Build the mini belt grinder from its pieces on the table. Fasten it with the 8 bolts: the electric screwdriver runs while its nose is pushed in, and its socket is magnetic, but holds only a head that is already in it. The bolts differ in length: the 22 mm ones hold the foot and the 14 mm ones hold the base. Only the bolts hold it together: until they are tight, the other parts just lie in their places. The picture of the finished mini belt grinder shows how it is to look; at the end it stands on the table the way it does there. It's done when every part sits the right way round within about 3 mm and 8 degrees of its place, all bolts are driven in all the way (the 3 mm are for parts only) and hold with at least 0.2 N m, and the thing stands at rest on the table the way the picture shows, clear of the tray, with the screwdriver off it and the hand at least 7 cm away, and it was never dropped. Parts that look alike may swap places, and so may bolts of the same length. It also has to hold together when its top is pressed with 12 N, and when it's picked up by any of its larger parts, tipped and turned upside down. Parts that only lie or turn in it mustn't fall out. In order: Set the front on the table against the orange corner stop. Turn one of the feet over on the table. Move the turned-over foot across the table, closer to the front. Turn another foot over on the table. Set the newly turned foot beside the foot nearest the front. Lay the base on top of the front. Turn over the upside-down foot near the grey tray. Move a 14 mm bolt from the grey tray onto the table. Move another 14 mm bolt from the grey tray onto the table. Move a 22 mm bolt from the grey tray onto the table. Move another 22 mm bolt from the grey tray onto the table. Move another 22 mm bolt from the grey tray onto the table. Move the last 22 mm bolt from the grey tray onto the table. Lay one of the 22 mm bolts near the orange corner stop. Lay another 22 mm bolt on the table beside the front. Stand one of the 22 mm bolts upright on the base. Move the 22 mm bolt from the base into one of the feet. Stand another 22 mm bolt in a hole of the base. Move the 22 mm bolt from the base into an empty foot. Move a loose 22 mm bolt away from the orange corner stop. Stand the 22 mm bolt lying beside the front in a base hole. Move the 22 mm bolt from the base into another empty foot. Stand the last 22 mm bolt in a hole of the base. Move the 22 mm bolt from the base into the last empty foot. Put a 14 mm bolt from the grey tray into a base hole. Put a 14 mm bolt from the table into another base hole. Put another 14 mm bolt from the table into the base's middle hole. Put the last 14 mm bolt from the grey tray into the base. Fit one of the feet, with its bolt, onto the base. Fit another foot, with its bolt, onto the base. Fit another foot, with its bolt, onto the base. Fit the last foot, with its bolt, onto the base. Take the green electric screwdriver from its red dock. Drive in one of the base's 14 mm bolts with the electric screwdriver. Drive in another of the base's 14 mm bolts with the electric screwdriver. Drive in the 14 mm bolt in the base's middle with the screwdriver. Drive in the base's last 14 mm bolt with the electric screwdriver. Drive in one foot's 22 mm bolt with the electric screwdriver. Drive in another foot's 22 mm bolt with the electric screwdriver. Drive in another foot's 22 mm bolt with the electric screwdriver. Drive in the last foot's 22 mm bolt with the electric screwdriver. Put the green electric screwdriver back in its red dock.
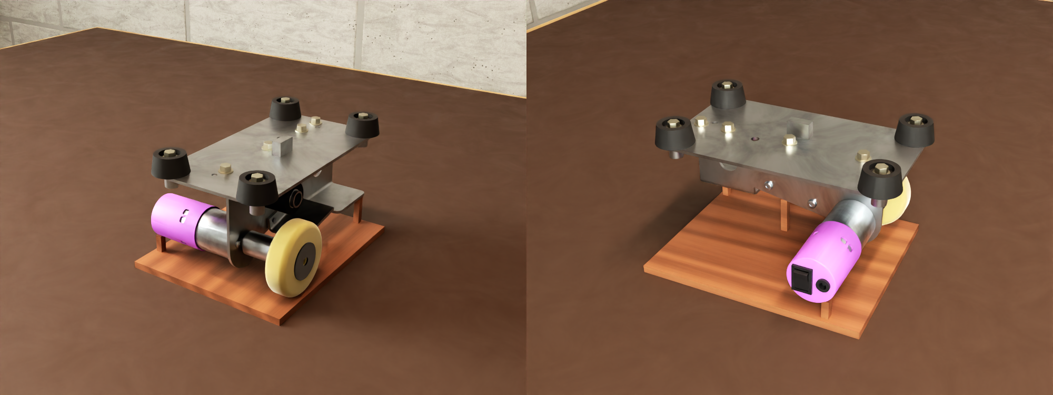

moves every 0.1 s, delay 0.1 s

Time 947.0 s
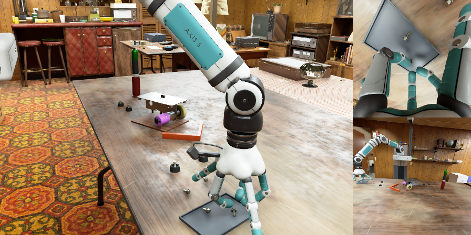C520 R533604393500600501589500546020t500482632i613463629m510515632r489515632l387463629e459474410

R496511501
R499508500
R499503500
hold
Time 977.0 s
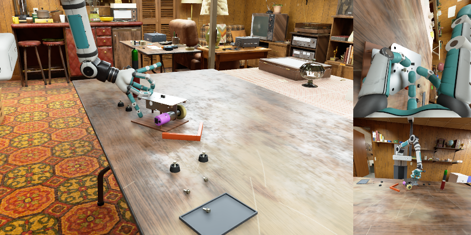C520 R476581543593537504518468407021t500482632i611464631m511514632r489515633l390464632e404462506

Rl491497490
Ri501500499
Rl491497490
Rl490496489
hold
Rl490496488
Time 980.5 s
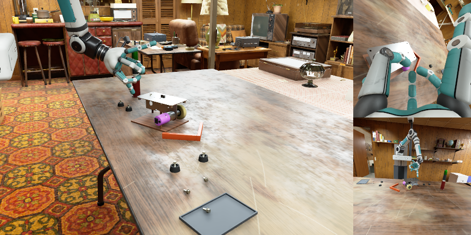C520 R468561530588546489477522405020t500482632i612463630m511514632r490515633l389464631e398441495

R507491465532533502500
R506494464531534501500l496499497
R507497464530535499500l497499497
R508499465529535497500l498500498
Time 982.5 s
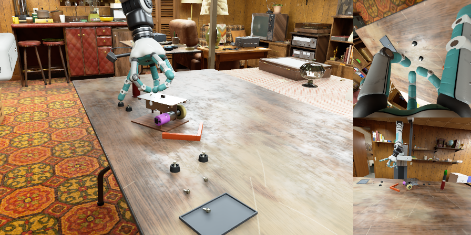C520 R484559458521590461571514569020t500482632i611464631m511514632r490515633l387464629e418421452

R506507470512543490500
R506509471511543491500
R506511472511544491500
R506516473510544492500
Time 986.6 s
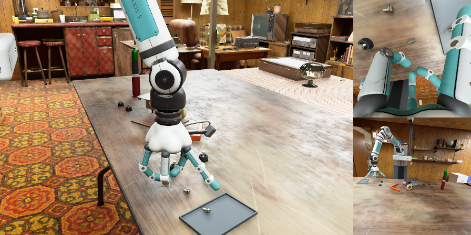C520 R496599410500600500434500425020t500482632i611464631m511514632r490515633l387464629e448447417

R512507500500499500500
R516510500
R519512500500499500500
R520513501500499500500
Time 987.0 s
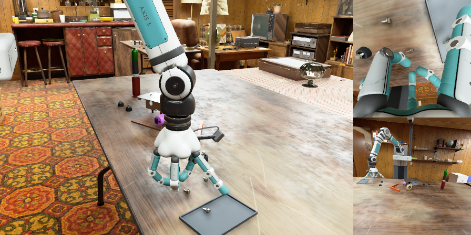C520 R502603410499600500434499425020t500482632i611464631m511514632r490515633l387464629e451451417

R515512501
R508512500500499499500
R502510499
R500506499
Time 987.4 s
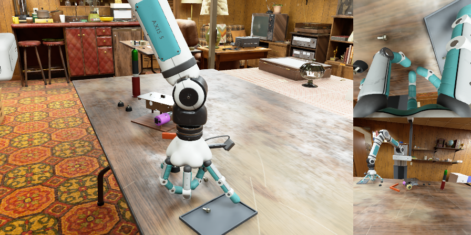C520 R507609410499600500435499424020t500482632i611464631m511514632r490515633l387464629e455458417

R500502499
hold
hold
hold
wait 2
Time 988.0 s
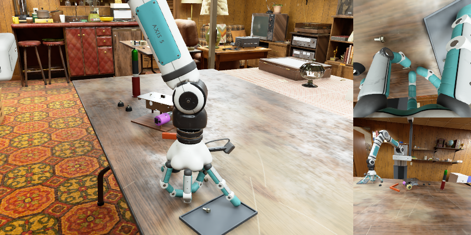C520 R508610410500600500435500424020t500482632i611464631m511514632r490515633l387464629e455460417

R499500500
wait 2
R499500500
hold
Rt500502500m499499500r501498500
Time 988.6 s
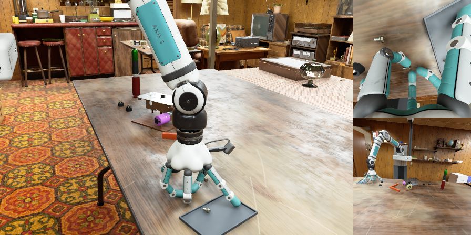C520 R508611410500600500435500424020t500482632i611464631m511514632r490515633l387464629e456460417

Rt500505500m497496500r503496500
Rr503496500
Rt500505500m497496500r503496500
Rt500505500m497496500r503496500
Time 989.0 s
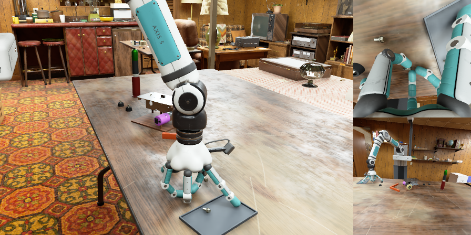C520 R508611410500600500435500424013t500486633i611464631m509512632r492512633l387464629e456460417

Rt500505500m497496500r503495500
R499500500t500499500m497496500r500500499
Rm496496500
Rm495495501
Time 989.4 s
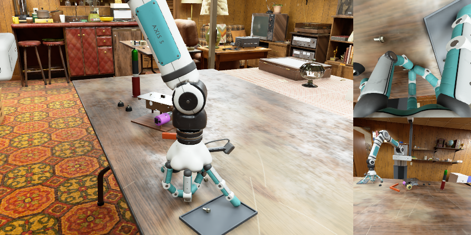C520 R507610410500600500435500424006t500489633i611464631m507508633r493510634l387464629e456460417

Rt500503499i501500499m499500499r502497499l501500501
Rt500505498i498501501m499500498r503496498l506501505
R499500501i497501503
Ri496501503l506502505
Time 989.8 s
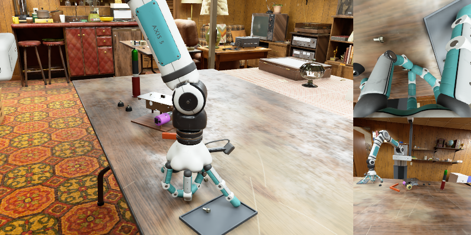C520 R508611410500600500435500424004t500490632i611464631m505505632r492510633l388464630e456460417

Ri496501503l506502505
R498499500i496501503l506502505
R498497500l506502505
R498496500
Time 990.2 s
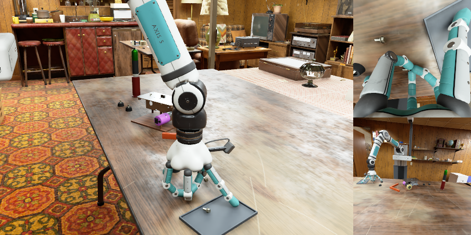C520 R508610410501600500435500424003t500490632i607465634m505505632r493510633l394465635e455460417

Rl503501502
hold
hold
Rl502501501
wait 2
Ri501500499
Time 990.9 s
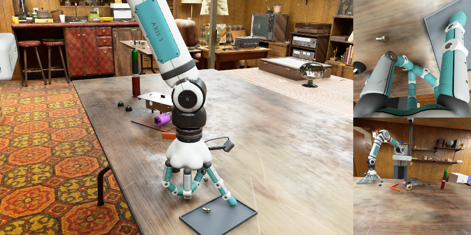C520 R507609410500600500435500424003t500490632i604466637m505505632r493510633l399467638e455459417

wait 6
Rl501500501
Rt500501499r503496497
hold
hold
Rt500502499
hold
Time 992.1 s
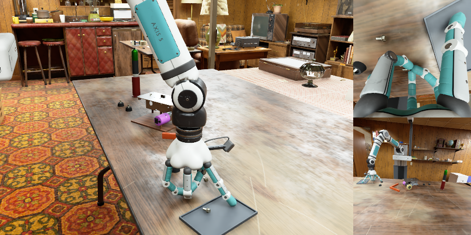C520 R507609410500600500435500424003t500490632i604467637m505505632r493510633l399467639e455459417

hold
hold
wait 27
R499496500
R499492500
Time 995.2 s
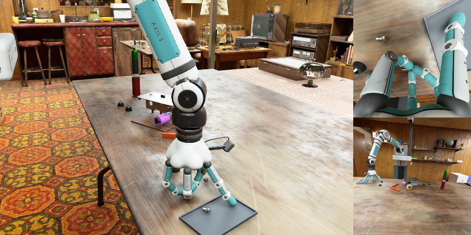C520 R507609410500600500435500424003t500490632i604467637m505505632r493510633l399467639e455459417

R499486500500497500500
R499481500500492500500
R499476500500485501500
R500474500500478501500
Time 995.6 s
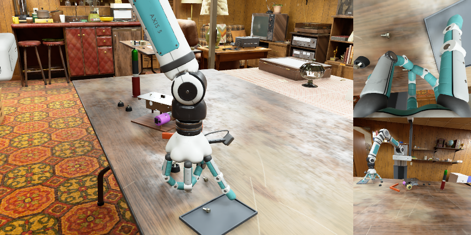C520 R507604410500600500440500420003t500490632i601468639m505505632r493510633l400467639e453455417

R500479500500474500500
R499487500500472500500
R499493499500471500500
R500495499500471500500
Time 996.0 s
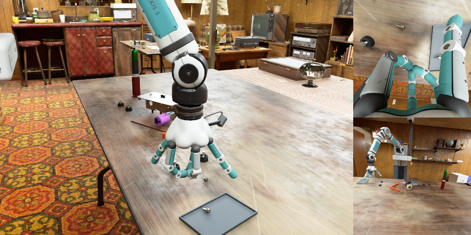C520 R507596410500600500467500406003t500490632i601468639m505505632r493510633l400467639e450449418

R500495500500472500500
R500495500500472500500
R500496500500471500500
R499496500500471500500
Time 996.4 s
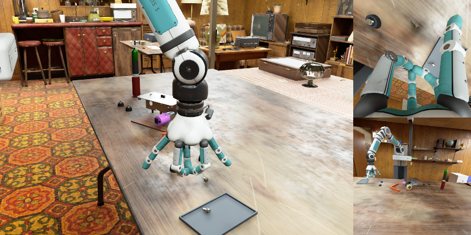C520 R507594410500600499515500401003t500490632i601468639m505505632r493510633l400467639e449448418

R499497500500472500500
R499498501500472500500
R499499501500471500500
R499499500500471500500
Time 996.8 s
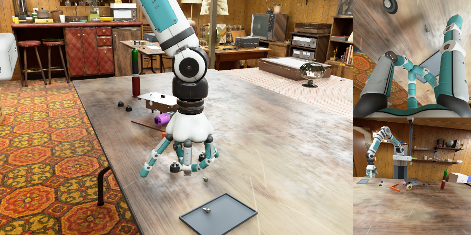C520 R508593410500600499550500413003t500490632i601468639m505505632r493510633l400467639e449447418

R498500500500472500500
R498499500500472500500
R499499500500471500500
R499499500500471500500
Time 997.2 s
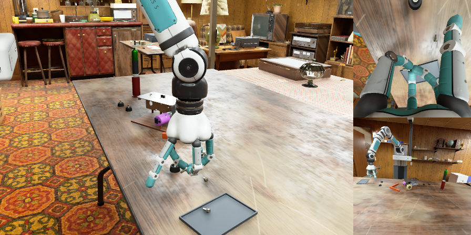C520 R507593410500600500582500442003t500490632i601468639m505505632r493510633l400467639e449447418

R499500499500472500500
R500499499500472500500
R500499499500471500500
R499499500500471500500
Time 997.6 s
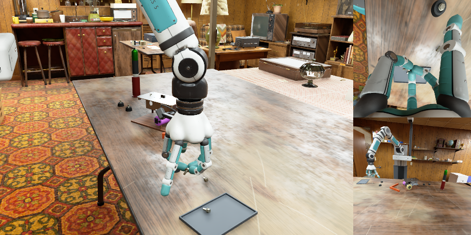C520 R507593410500600500598500481003t500490632i601468639m505505632r493510633l400467639e449447418

R499499500500472500500
R499499500501472500500
R499497499503472500500
R499496499505472501500
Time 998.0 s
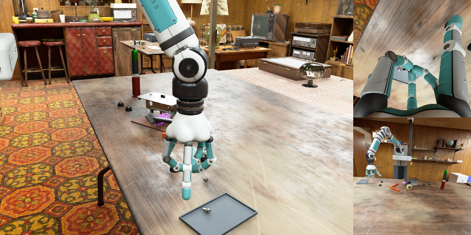C520 R508593410500600500597500524003t500490632i601468639m505505632r493510633l400467639e449447418

R499494499507473502500
R500494500509473502500
R500492501510473503500
R499490503509473504500
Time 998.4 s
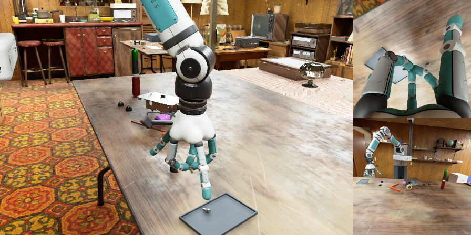C520 R507591410496599510576497565003t500490632i601468639m505505632r493510633l400467639e449448415

R495490510508474504500
R492491518506475505500
R490492525505475505500
R490492530505475505500
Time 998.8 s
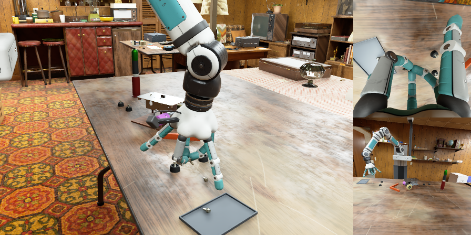C520 R506588414484597517546492588003t500490632i601468639m505505632r493510633l400467639e450450415

R489492532504475505500
R488493532503474506500
R488494532503473506500
R488495533502472506500
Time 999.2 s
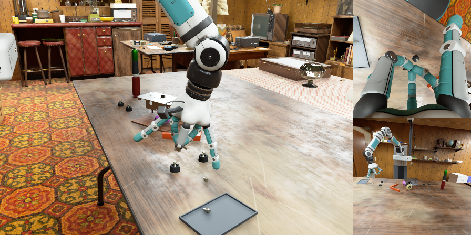C520 R501584427470594514511489599003t500490632i601468639m505505632r493510633l400467639e451450423

R489494534502472506500
R489494534501473507500
R489494532500473507500
R489494531500472506500
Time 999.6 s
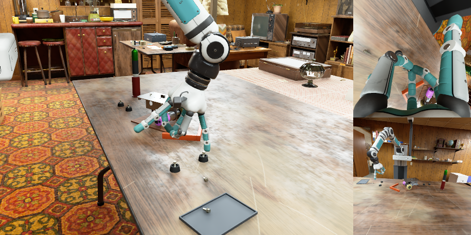C520 R496583439459591503476486596003t500490632i601468639m505505632r493510633l400467639e452451435

R488494531499472506500
R487494533498472506500
R487494533498472506500
R488493532497473506500
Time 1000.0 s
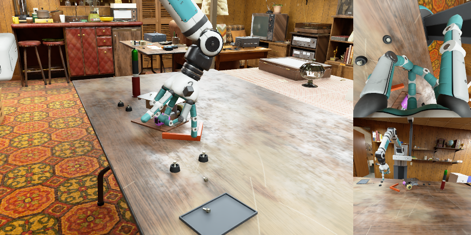C520 R490580454453586480436483575003t500490632i601468639m505505632r493510633l400467639e450453448

R488493531496473506500
R488494532496472505500
R488495531496472504500
R488495530495472504500
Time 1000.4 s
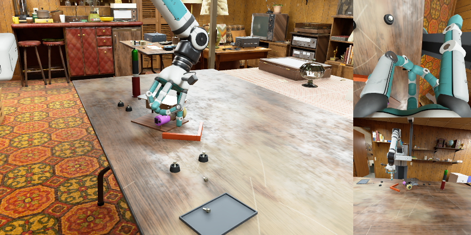C520 R486577466458581460415480549003t500490632i601468639m505505632r493510633l400467639e446454463

R488495530495472503500
R487495530495472503500
R486493530494473502500
R486493531494473501500
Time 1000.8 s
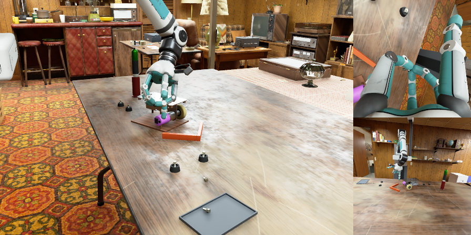C520 R481575480478575438403477506003t500490632i601468639m505505632r493510633l400467639e438455476

R486494531494472501500
R486496531494472500500
R487497532494472499500
R488498532494472499500
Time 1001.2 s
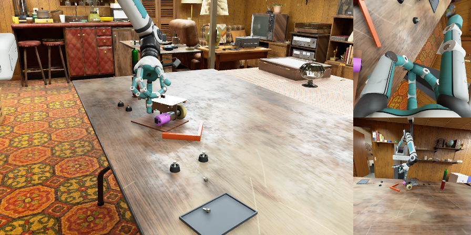C520 R476573494505568427408474469003t500490632i601468639m505505632r493510633l400467639e427454488

R488499530494472498500
R487500528494472497500
R486499528495472497500
R486499529495472497500
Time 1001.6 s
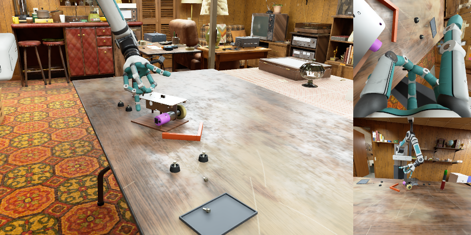C520 R471572508538561430428472437003t500490632i601468639m505505632r493510633l400467639e415454496

R487498528496472496500
R487498528496472495500
R486498528497472495500
R485499528497472494500
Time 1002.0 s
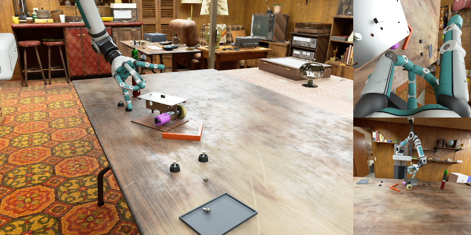C520 R467572519564554445454470417003t500490632i601468639m505505632r493510633l400467639e404453501

R486499527498472494500
R487500526498472494500
R488501525499472494500
R488501524500473494500
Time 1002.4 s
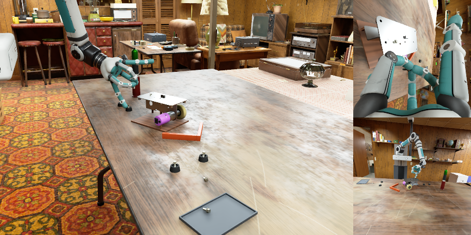C520 R461572534587545479493468405003t500490632i601468639m505505632r493510633l400467639e395452503

R495502521500477495500
R504504517500482496500
R515509510500490498500
R522512504500496499500
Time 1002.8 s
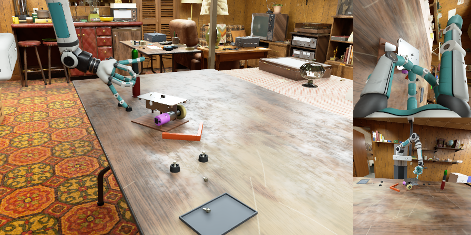C520 R459573545592538509523467408003t500490632i601468639m505505632r493509633l400467639e393453505

R522511501
R517508500
R510504500
hold
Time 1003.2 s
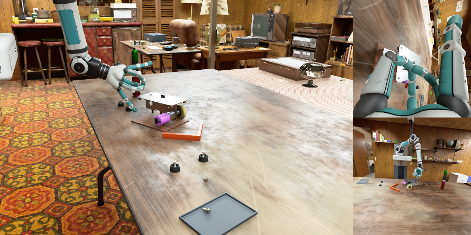C520 R468578547592537512526467409003t500490632i601468639m505505632r493509633l400467639e399458505

hold
hold
hold
R501499499
R504501499
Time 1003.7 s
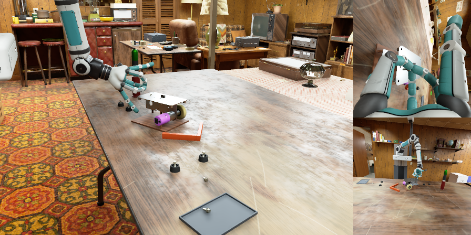C520 R469578547592537512526467409003t500490632i601468639m505505632r493509633l400467639e400459506

R505502500
R503501500
hold
hold
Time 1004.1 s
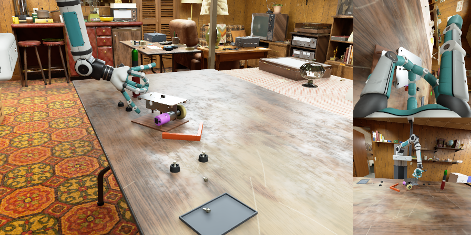C520 R470579547592537512526467409003t500490632i601468639m505505632r493509633l400467639e401460506

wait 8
R500500498
R501502498
R502503498
R501503498
